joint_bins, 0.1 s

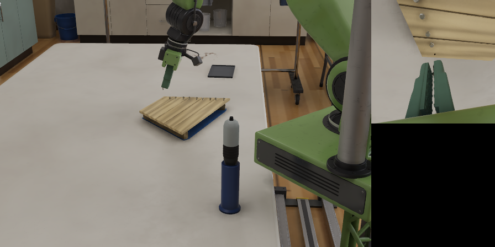R joints -6 40 128 95 11 -134, 722 113 827, 20 21 -96, -73 69 0, 6. Torso joints 619. Base. Camera -607 980 1381, 75 -53 -39, -59 -81 -2

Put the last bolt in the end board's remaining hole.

128 129 128 136 129 119 0 128 128 128 128
